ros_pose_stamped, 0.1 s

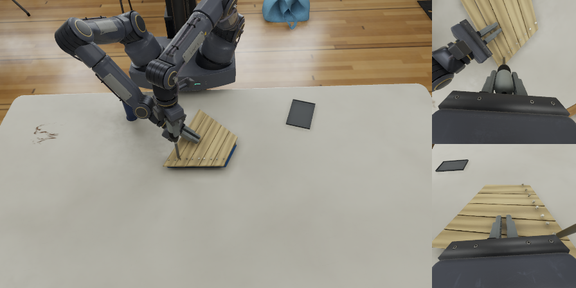R 473 68 48, 21 79 -57, 97 -25 0, 10. L 560 8 202, 0 0 -100, 82 58 0, 33. Base. Camera 1290 173 1011, -63 -2 -77, 1 100 -4
right_pose: {position: {x: 0.4731, y: 0.0677, z: 0.0477}, orientation: {x: -0.702, y: -0.541, z: -0.365, w: 0.283}}
right_gripper: {position: 0.0100}
left_pose: {position: {x: 0.5599, y: 0.0078, z: 0.2020}, orientation: {x: 0.461, y: 0.888, z: -0.001, w: 0.000}}
left_gripper: {position: 0.0332}
base: {forward: 0.0000, left: 0.0000, turn_left: 0.000}

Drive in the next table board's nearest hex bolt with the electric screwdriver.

right_pose: {position: {x: 0.4732, y: 0.0678, z: 0.0473}, orientation: {x: -0.703, y: -0.541, z: -0.365, w: 0.283}}
left_pose: {position: {x: 0.5604, y: 0.0129, z: 0.2022}, orientation: {x: 0.461, y: 0.888, z: -0.001, w: 0.001}}
left_gripper: {position: 0.0231}
base: {forward: 0.0000, left: -0.0001, turn_left: 0.000}
